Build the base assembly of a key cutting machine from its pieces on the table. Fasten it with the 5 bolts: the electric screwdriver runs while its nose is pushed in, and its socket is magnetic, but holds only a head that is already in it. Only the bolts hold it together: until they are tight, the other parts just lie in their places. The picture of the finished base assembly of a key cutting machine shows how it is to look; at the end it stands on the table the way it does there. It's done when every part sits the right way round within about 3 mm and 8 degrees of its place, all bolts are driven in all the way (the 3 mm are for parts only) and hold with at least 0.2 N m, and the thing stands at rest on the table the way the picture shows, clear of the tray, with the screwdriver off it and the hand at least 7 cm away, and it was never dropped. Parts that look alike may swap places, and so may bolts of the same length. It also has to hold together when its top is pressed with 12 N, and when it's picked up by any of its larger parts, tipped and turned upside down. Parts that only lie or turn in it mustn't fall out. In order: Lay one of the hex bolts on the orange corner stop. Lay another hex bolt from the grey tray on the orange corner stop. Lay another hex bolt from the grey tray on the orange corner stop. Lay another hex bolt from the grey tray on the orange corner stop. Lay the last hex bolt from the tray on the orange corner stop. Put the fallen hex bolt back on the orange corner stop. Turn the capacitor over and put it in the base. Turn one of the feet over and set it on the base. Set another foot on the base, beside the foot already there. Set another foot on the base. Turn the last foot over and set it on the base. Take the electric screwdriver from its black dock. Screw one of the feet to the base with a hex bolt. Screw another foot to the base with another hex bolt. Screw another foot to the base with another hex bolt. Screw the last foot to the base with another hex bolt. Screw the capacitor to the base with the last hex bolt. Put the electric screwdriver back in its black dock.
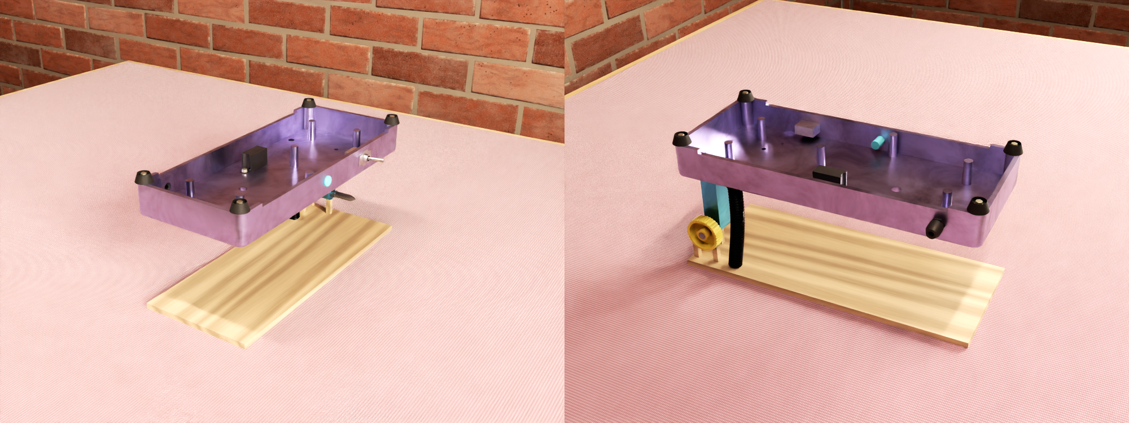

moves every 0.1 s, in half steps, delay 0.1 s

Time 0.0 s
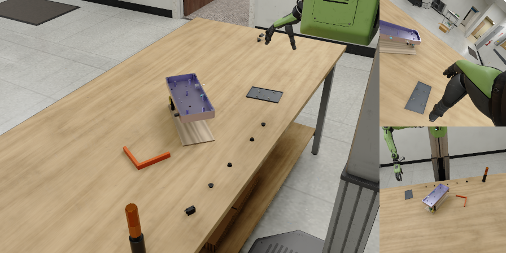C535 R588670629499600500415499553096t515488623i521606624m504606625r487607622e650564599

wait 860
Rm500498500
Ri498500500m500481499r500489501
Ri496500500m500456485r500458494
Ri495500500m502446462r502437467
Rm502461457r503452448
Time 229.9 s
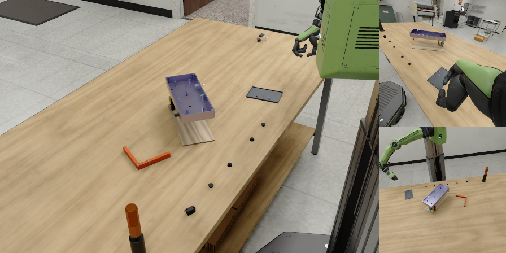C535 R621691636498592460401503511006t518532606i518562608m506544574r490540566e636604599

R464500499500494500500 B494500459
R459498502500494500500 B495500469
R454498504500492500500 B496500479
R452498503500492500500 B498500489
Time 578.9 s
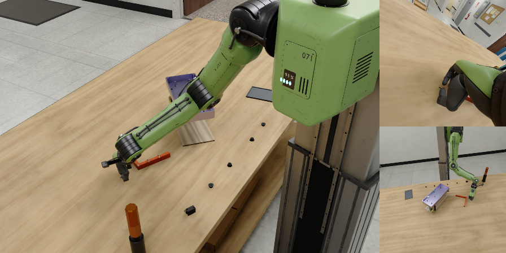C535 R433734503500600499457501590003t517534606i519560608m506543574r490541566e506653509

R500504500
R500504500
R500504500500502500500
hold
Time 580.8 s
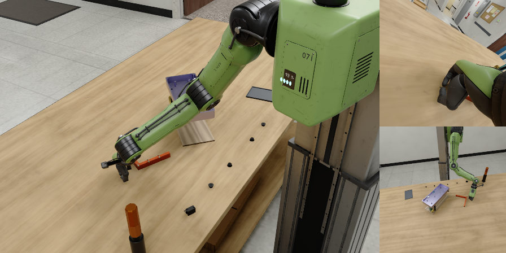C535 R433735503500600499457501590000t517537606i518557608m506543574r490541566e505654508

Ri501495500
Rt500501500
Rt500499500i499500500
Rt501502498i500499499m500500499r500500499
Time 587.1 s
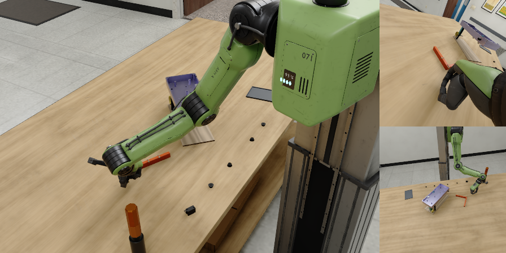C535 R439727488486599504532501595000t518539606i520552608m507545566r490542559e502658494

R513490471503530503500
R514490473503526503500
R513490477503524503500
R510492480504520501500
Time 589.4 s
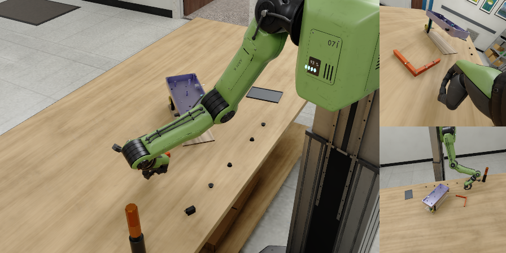C535 R460724495485598514561498579000t518539606i520552607m507545566r490542559e515659498

R519506552510508502500 B500500442
R518508543508508501500 B500500438
R509506521506504500500 B500500442
R500500500 B500500452
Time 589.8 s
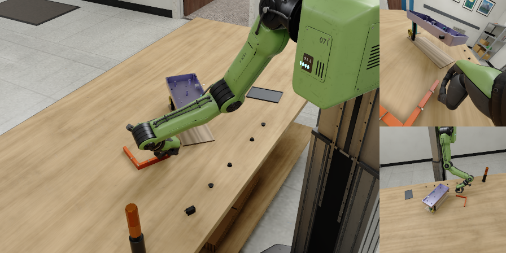C535 R471726525488596524577494564000t518539606i520552607m507545566r490542559e524659514

R491494484496498500500 B500500468
R483492470491494501500 B500500486
R479492460489492500500
R478492462491492501500
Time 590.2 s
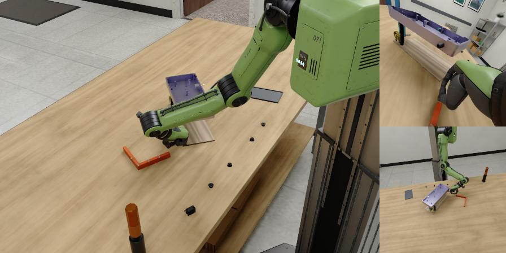C535 R476725534490597523582495557000t518539606i520552607m507545566r490542559e529659520

R486494475493494502500
R493498489
hold
hold
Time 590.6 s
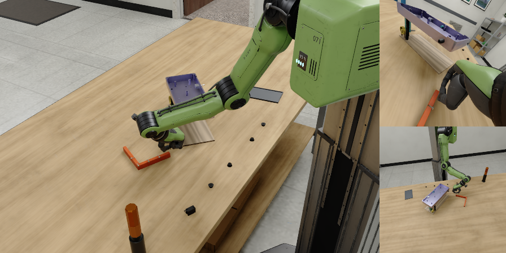C535 R473724528489598517580498561000t518539606i520552607m507545566r490542559e528659517

hold
hold
hold
hold
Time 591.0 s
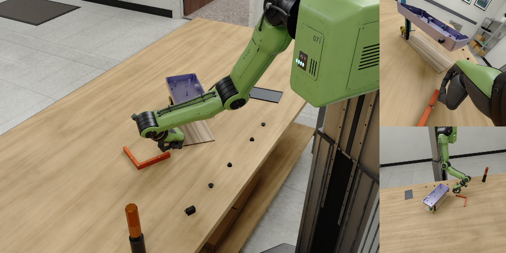C535 R473724528489598517580499561000t518539606i520552607m507545566r490542559e528659517

hold
hold
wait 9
Rt500502500
hold
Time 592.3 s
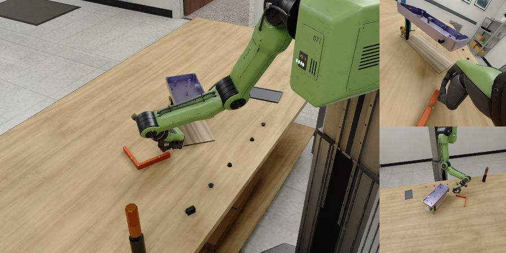C535 R473724528489598517580499561000t518539606i520552607m507545566r490542559e528659517

hold
hold
Ri500496498
hold
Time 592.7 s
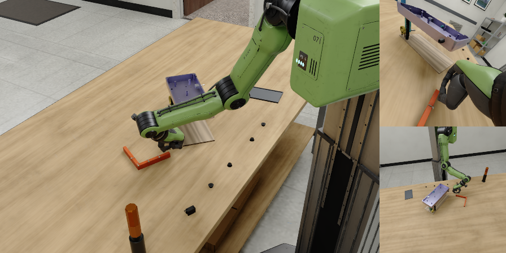C535 R473724528489598517580499561000t518539606i520552608m507545566r490542559e528659517

R500502500t500502499
R500506500500504500500
R498510499
R498512499500504500500
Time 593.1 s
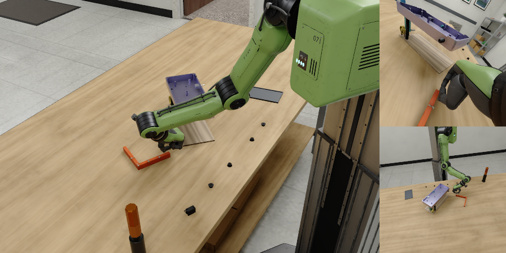C535 R473725528489598517580498560000t518539607i519552608m507545566r490542559e527659517

R497510501502506501500
R496510500502506501500
R496510499500504500500
R498510499500504500500
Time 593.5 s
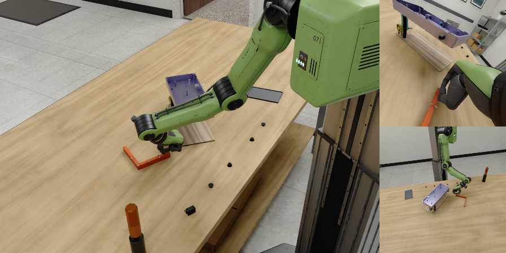C535 R472727528489598518583498556000t518539606i519552608m507545566r490542559e525659515

R498508499
R500506500500502500500
hold
R500502500
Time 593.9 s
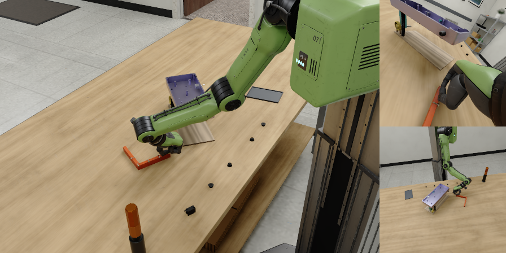C535 R472729528490598519584498555000t518539606i519552608m507545566r490542559e524658514

R500502500
R502502501
R502502501
R500504500
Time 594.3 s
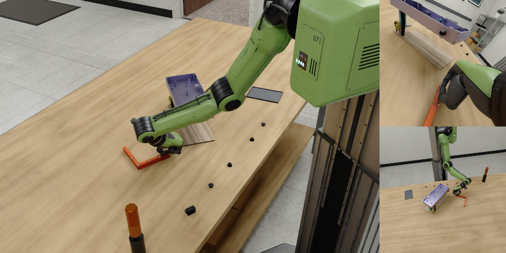C535 R472730528490598519584498554000t518539606i519552608m507545566r490542559e524658514

R501504498
R500500500
hold
hold
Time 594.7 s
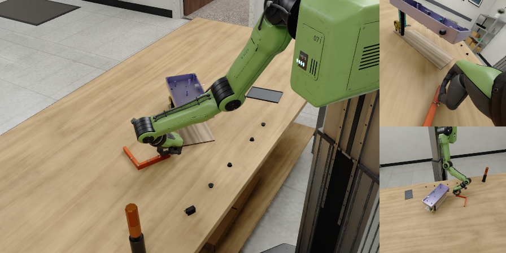C535 R472730528490598518584498554000t518539606i519552608m507545566r490542559e524658514

hold
hold
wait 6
R499502502
R499502504
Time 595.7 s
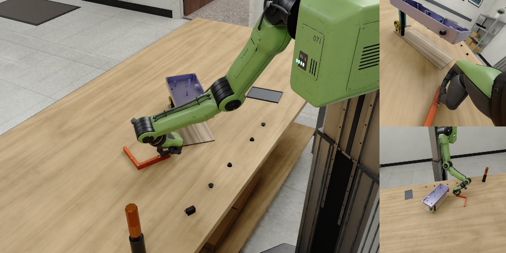C535 R472730528490598519584498554000t518539606i519552608m507545566r490542559e524658514

R497502503
R496502505
R496502505
R497502503
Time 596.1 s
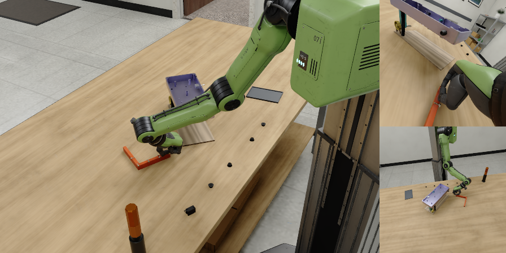C535 R471730529490598519584498554000t518539606i519552608m507545566r490542559e523658514

hold
hold
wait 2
Rt501502500
hold
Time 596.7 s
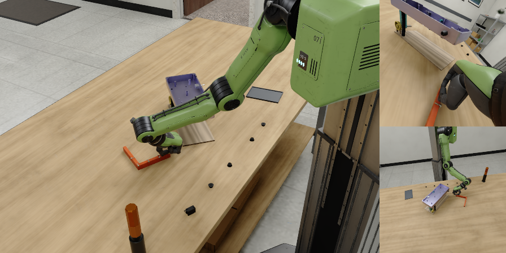C535 R471730529490598519584498554000t517539606i519552608m507545566r490542559e523658514

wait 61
R496502500
R494502498
hold
hold
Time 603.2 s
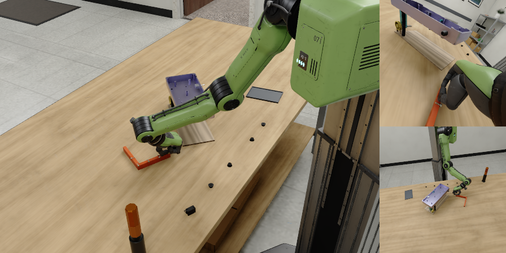C535 R471730529490598519584498554000t518539606i519552608m507545566r490542559e522658514

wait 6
Rt500501500i500498498
Ri500499500
Rt500499500i500501500
Rt500497500i500502500
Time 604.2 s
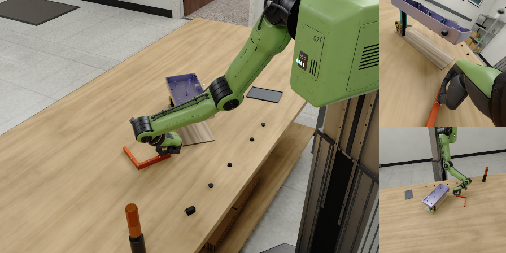C535 R471730529490598518584498554000t518539606i519552608m507545566r490542559e522658513

Rt500495501i499504500
Rt500496501
Rt500497501
Rt500497501i500502501
hold
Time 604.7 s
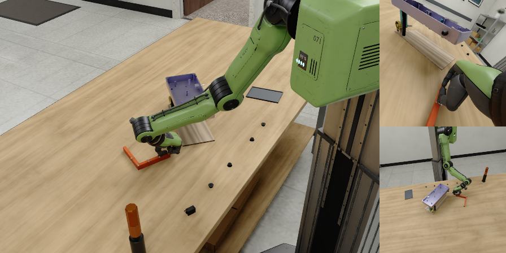C535 R471730529490598518584498554000t518536606i519556608m507545566r490542559e522658513

Rt500497501
hold
hold
hold
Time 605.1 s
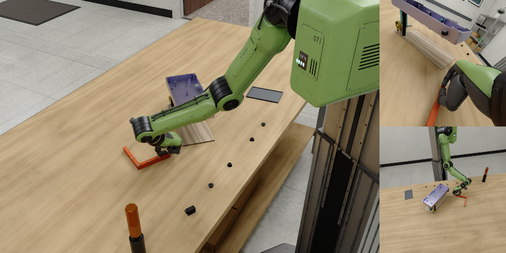C535 R471730529490598518584498554001t518534606i519556608m507545566r490542559e522658513

Ri499501501
hold
hold
hold
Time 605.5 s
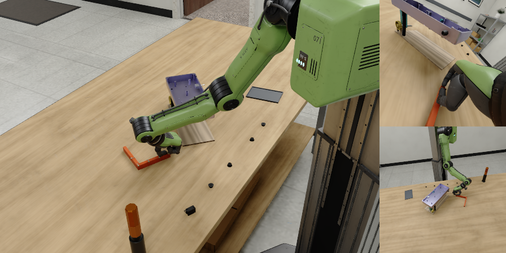C535 R471730529490598518584498554001t518534606i519556608m507545566r490542559e522658513

Rt499499501
hold
R500500500
R500498500
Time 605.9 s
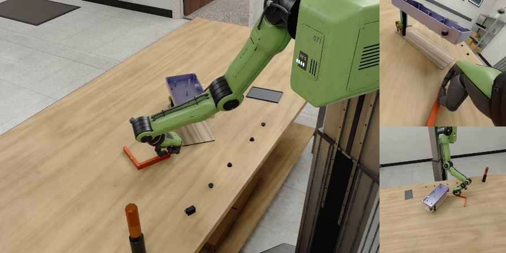C535 R471730529490598518584498554001t518534606i518556608m507545566r490542559e522658513

R501496503
R501494503
R500492500500498500500t501502500i500501499m500500502r500499502
R500490500t500503499m500499505r500499504
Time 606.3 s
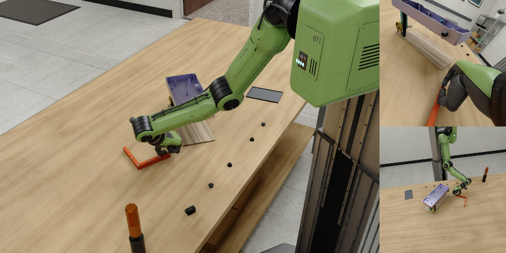C535 R471729529490598519584498555003t517533607i518557609m507545566r490542559e523658514

R499490502r500499505
R500490500500498500500t500501500m500500505r500499504
R502486501m500500502
R503484499502498501500m500500502
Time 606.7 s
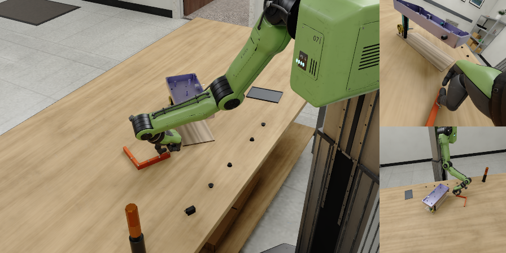C535 R470727529490598519583498556000t517536606i518558608m507543572r490540564e523658515

R501482498m500500502r500500501
R500480496500498500500
R495478490
R489480483499500504500
